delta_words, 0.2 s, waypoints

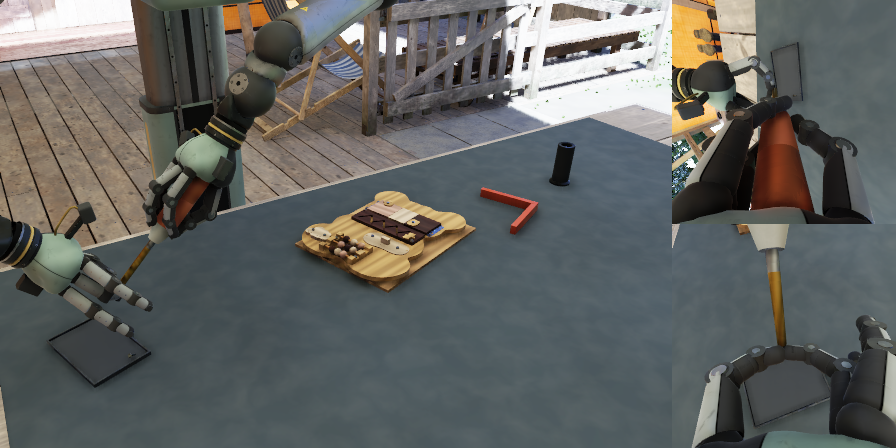R -330 540 749, 60 71 37, 52 0 -85, 0, tips 0 -7 128, 23 84 142, 0 6 130, -23 85 141. L -253 457 801, -53 77 -35, 65 64 42, 27, tips 0 15 144, 23 0 146, 0 -30 147, -23 -1 146. Base. Camera 644, 0 50 87, 100 0 0

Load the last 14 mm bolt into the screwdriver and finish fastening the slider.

R left 2 down 3 near 2t500501500i500504498m500497498r500503498 L up 1 tipaway 0 close 15t500483492i500500500m500527491r500500500 B500500500
